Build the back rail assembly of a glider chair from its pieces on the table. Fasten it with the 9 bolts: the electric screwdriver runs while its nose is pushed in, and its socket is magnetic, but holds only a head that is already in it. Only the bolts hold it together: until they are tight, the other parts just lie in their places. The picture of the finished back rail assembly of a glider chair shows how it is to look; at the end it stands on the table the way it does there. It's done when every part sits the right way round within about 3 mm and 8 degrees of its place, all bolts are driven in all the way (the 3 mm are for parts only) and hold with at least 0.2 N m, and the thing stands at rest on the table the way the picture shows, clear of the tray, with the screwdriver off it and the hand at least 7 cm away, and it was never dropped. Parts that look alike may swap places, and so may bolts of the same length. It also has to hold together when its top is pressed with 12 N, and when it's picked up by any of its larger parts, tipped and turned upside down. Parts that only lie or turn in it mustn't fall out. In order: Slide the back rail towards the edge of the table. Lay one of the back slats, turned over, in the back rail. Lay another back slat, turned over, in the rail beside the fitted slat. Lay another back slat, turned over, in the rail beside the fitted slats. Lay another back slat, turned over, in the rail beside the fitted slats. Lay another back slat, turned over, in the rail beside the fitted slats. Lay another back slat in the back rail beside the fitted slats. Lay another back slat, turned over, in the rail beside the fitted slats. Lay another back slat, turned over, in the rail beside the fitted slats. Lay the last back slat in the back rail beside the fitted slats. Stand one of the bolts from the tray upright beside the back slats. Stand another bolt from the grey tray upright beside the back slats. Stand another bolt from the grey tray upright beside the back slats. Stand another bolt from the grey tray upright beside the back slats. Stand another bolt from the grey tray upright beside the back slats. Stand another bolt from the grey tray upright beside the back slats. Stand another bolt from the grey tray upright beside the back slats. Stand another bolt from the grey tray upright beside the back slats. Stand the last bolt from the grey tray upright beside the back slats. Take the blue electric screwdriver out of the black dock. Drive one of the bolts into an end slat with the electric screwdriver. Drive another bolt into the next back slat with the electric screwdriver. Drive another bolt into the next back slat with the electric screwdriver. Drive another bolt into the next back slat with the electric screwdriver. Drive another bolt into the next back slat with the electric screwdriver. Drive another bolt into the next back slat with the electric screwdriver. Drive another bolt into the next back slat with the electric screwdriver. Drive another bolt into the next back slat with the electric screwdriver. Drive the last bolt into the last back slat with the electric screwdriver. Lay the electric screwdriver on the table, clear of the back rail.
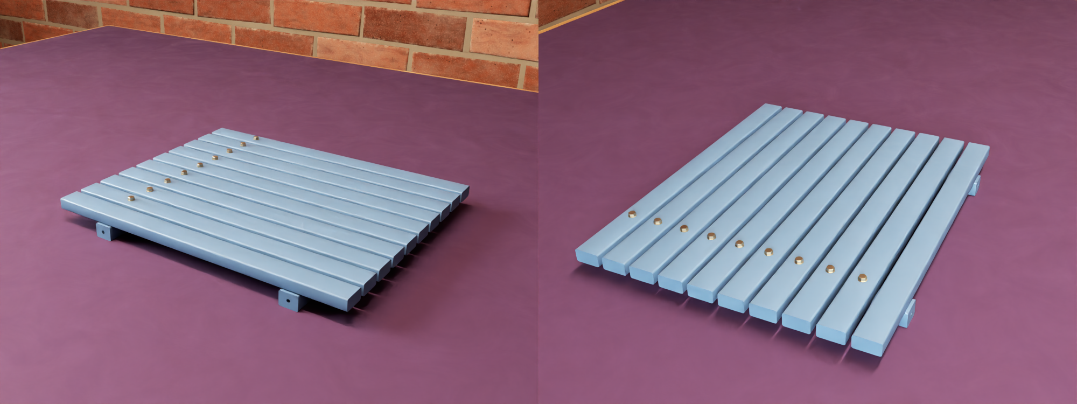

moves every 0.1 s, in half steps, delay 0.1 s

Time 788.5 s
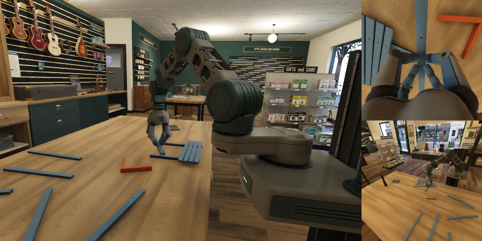C512 R475574477500600501416500555021t500479656i519500656m500519656r479500656e508470426

R487510558501534502500
R488516558501534502500
R489522555503532501500
R491526548503528501500
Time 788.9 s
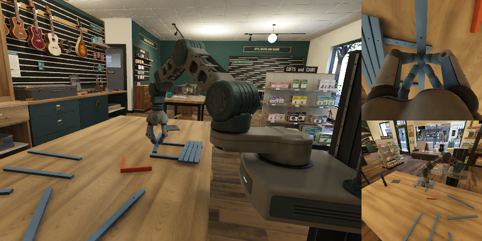C512 R473578489500600501433499574021t500479656i519500656m500519656r479500656e506477435

R490528537501522502500
R494522527501516502500
R497514517500508500500
R500504509
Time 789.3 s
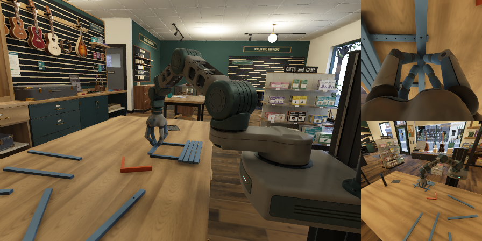C512 R471582495500600501443500582021t500479656i519500656m500519656r479500656e505483441

R501502502
R500498500503502501500
R500498500
hold
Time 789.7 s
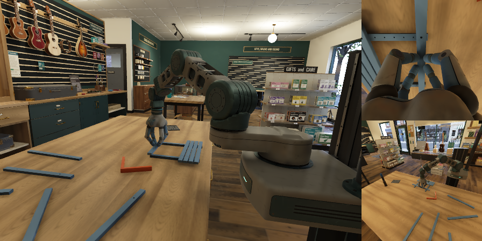C512 R471582496500600502444499583021t500479656i519500656m500519656r479500656e505483441

hold
hold
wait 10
R499502498
R499504498
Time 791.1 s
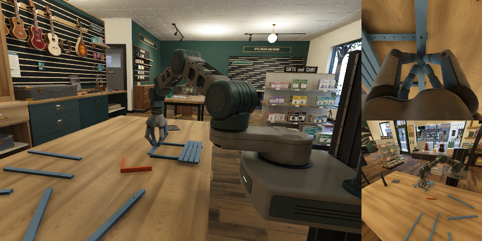C512 R471583496500600502444499583021t500479656i519500656m500519656r479500656e505483441

R498508495
R495510494500498500500
R496514491
R496514491
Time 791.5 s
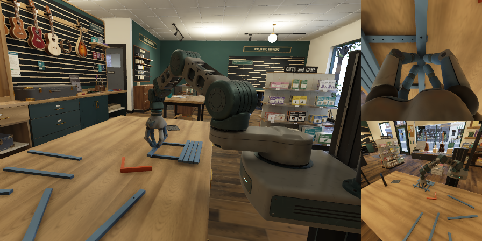C512 R470585494500600501443499582021t500479656i519500656m500519656r479500656e504484441

R496514491
R494512492
R495510494
R498506496
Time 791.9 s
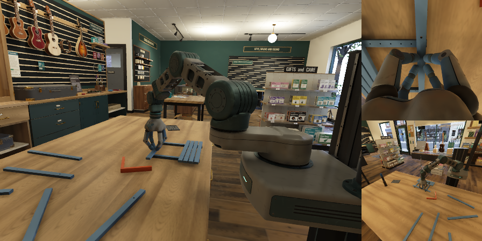C512 R469588493500600501443499582021t500479656i519500656m500519656r479500656e503485440

hold
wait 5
R500500500t500509495i484500491m500486492r515500492
Rt500501498i495500496m500496496r505500496
Rt500489501i510500501m500511501r491500501
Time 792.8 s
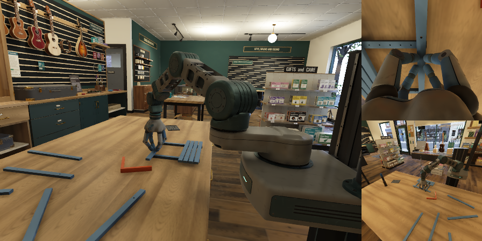C512 R469588492500600502443499582022t500478655i519500655m500520655r479500655e503485440

Rt500484502i518500502m500518502r484500502
Rt500485503i519500503m500518503r483500503
Rt500493501i511500501r490500501
Rm500504500
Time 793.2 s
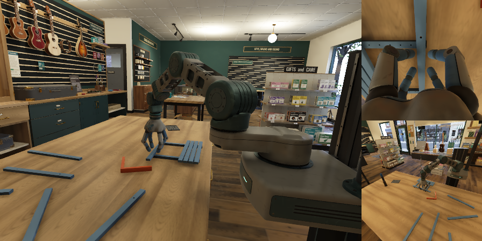C512 R469588492500600502443499582055t500463658i536500658m500536657r464500657e503485440

Rm500501500r499500500
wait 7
R500496500
R500492500
R502488504498496501500
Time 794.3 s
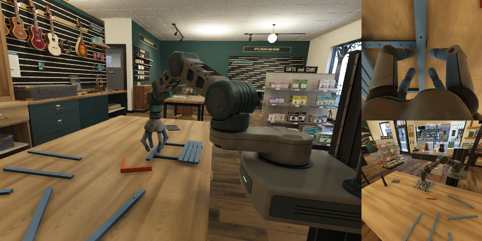C512 R469587492500600502443499582056t500463657i537500657m500537657r463500657e503485440

R503482512497490499500
R506480528499482498500
R509480544500470500500
R513484560500460500500
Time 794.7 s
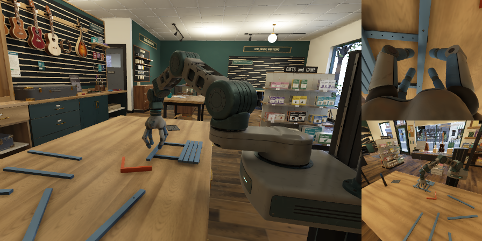C512 R470583498500600501432500573056t500463657i537500657m500537657r463500657e504485444

R517488573500450500500
R518492580500446500500
R518492580500446500500
R514492575500450500500
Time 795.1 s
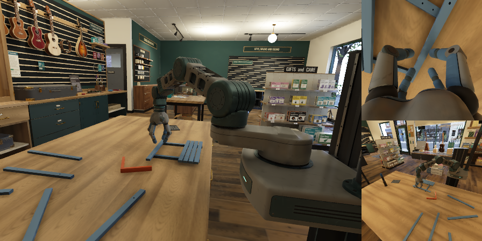C512 R474581514501600501410500543056t500463657i537500657m500537657r463500657e508491456

R509492564501458502500
R505494546501470502500
R504494529500480500500
R502496514500490500500
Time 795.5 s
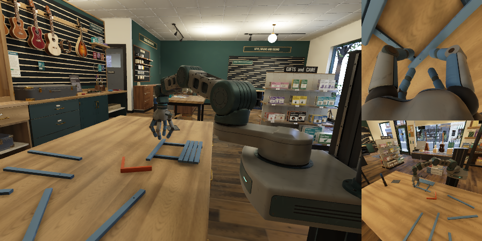C512 R476580525500600500402500519056t500463657i537500657m500537657r463500657e511497464

hold
hold
hold
hold
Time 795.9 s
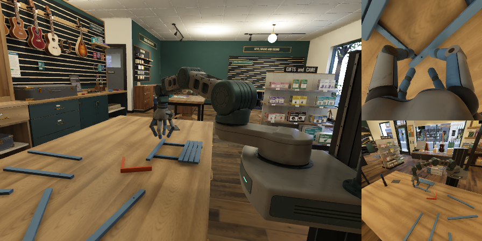C512 R476580525500600500402500518056t500463657i537500657m500537657r463500657e511497465

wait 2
Rt500495502i508500502m500505502r493500502
Rt500480505i528500505m500520505r467500504
Rt500461503i558500497m500534504r445500499
Rt500457499i568500486m500546499r426500481
Rt500465495i553500482r444500478
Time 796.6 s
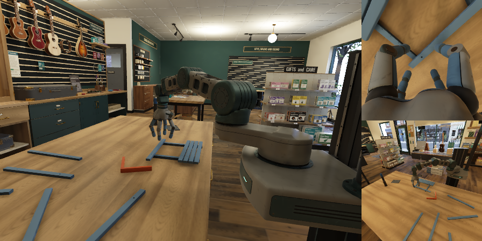C512 R476580525500600500402500518110t500433662i577500661m500562662r422500661e511497465

Ri529500485m500524495
Ri515500489r488500490
Ri508500493r495500495
Ri506500494r497500497
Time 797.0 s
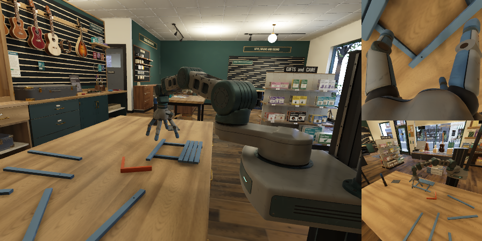C512 R476580525500600500402500518161t500407658i619500643m500592658r378500640e511497465

Ri504500496
hold
Rt500511500m500489500
R500502500t500512500m500488500
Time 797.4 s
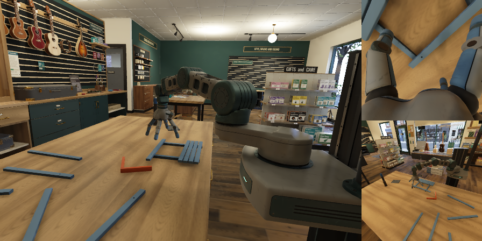C512 R476580525500600500402500518161t500407658i624500638m500593657r376500638e511497465

Rt500511500m500488500
Rt500511500m500489500
Rt500511500m500489500
Rt500511500m500489500
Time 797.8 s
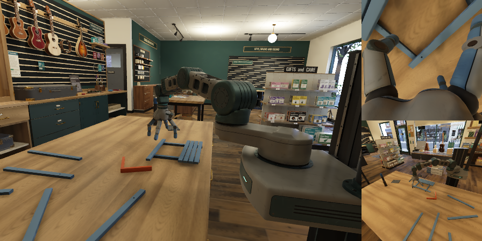C512 R476580525500600500402500518134t500424658i624500638m500577658r376500638e511497465

Rt500511500m500489500
Rt500511500m500489500
Rt500511500m500489500
Rt500511500m500489500
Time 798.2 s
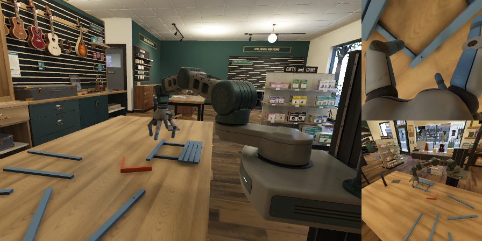C512 R476580525500600500402500518107t500438658i624500638m500564658r376500638e511497465

Rt500511500m500489500
Rt500512500m500488500
Rt500512500m500488500
Rt500513500m500488500
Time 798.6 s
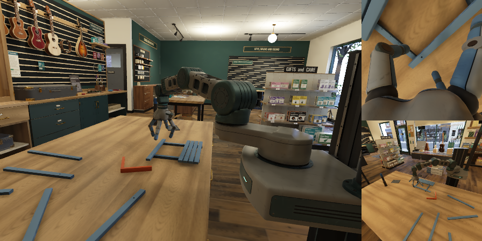C512 R476580525500600500402500518079t500453658i624500638m500550658r376500638e511497465

Rt500513499m500487499
Rt500506499m500488499
Rt500504500m500494500
Rt500502500m500495500
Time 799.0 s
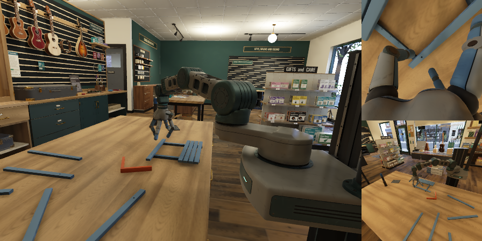C512 R476580525500600500402500518051t500466657i624500638m500536657r376500638e511497465

Rt500504499i499500501m500496499r501500501
Rt500509497i496500504m500488496r505500505
R498500501t500499500i501500500m500499500r499500500
R498502501t500497501i501500499
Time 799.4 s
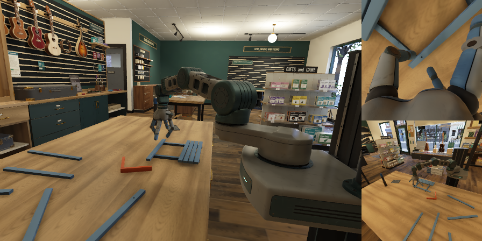C512 R476580525500600500402500518037t500472656i622500640m500528656r378500640e511498465

R500506500
R500508500r499500499
R498510501
R498518501
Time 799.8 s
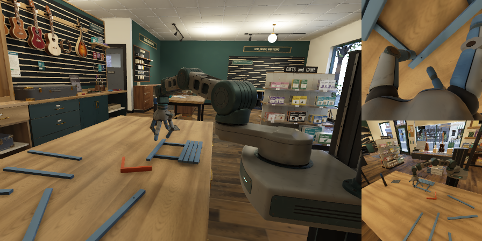C512 R476581525500600500402500518045t500468657i624500638m500532657r376500638e511499465

R500526500
R498530501
R498530501
R500528500
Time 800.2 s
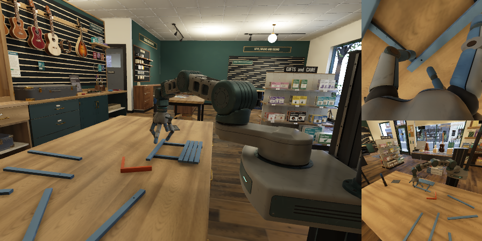C512 R475587525500600500402500518045t500468657i624500638m500532657r376500638e511502466

R503520501
R500512500
R500506500
hold
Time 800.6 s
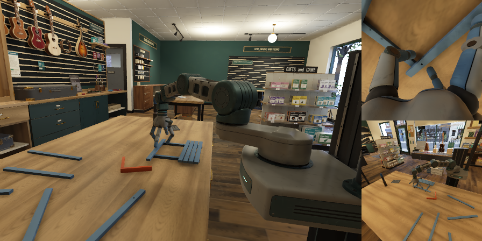C512 R475591526500600500402500518045t500468657i624500638m500532657r376500638e511504467

hold
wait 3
Rt500503500m500497500
Rt500504500m500496500
R501500497t500504500m500496500
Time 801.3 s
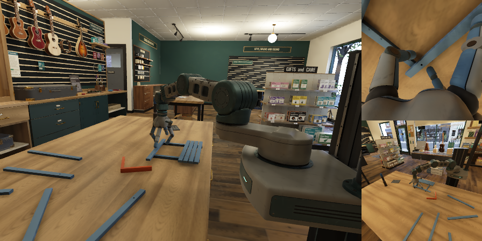C512 R475591526500600500402500518041t500470657i624500638m500530657r376500638e511504467

Rt500504500m500496500
R502498499t500504500m500496500
Rt500504500m500496500
Rt500504500m500496500
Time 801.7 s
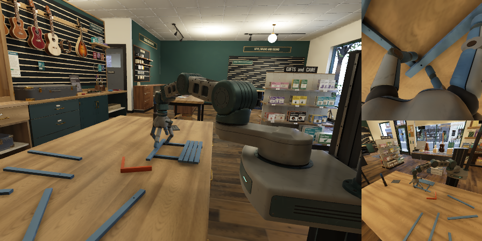C512 R476591525500600500402500518031t500475657i624500638m500525657r376500638e511503466

Rt500504500m500496500
Rt500504500m500496500
Rt500504500m500496500
Rt500504500m500496500
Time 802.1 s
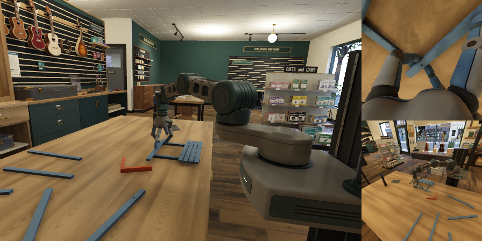C512 R476591525500600500402500518022t500480657i624500638m500521657r376500638e511503466

Rt500504500m500495500
Rt500501500m500499500
Rt500502499i498500502m500495498r502500502
Ri495500505r505500504
Rt500504498i494500505m500494497r506500505
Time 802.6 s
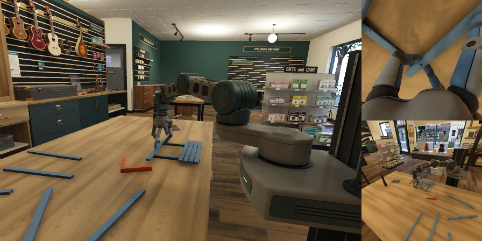C512 R476591525500600500402500518018t500482657i622500640m500519658r378500640e511503466

Ri494500505r506500505
Rr507500505
Rt500503499i495500504r506500505
R500496500
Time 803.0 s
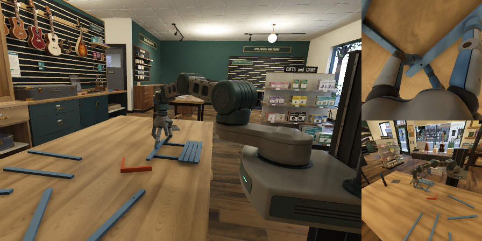C512 R476591525500600500402500518018t500482657i616500645m500519657r386500646e511503466

R500494500r503500502
R500486500m500495498r499500499
R500478500
R498468496r501500500e498484490
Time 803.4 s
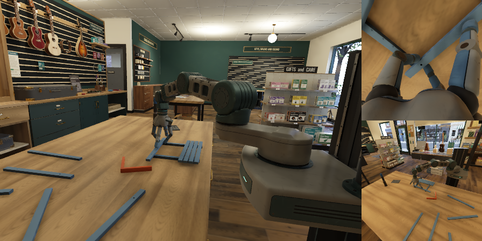C512 R476588525500600500402500518018t500482657i613500647m500519657r387500647e511502466

R499458492
R497446484
R498436481
R496432476
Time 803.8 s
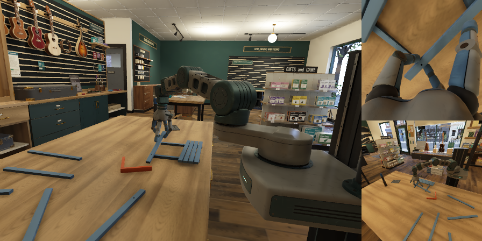C512 R475577523500600501402500518018t500482657i613500647m500519657r389500648e510494462

R495434469
R494436468
R494438468
R495440463
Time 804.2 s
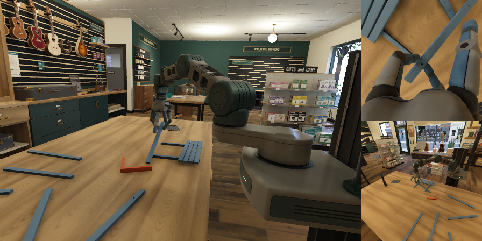C512 R474563516500600501402500518018t500482657i613500647m500519657r389500648e510483455

R492442458
R492446453
R491448451e497466453
R491452449
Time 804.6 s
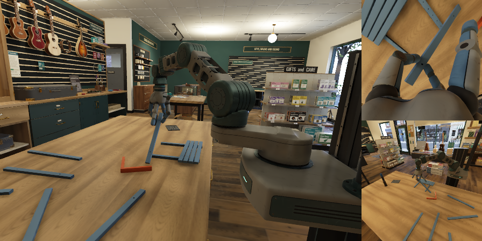C512 R473551507500600501402499518018t500482657i613500647m500519657r389500648e510474446

R489454446
R490460443
R489464441
R488466439
